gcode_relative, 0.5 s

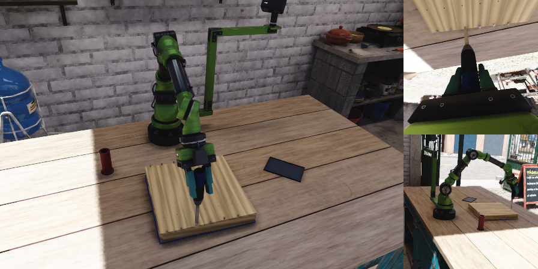R 572 -76 199, 50 0 -87, 0 100 0, 36. Camera 1088 -319 751, -76 35 -55, 39 92 5

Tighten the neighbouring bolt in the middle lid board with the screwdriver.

G91 G1 X3.9 Y37.2 Z5.0 A0.0 B0.0 C0.0 S0.0
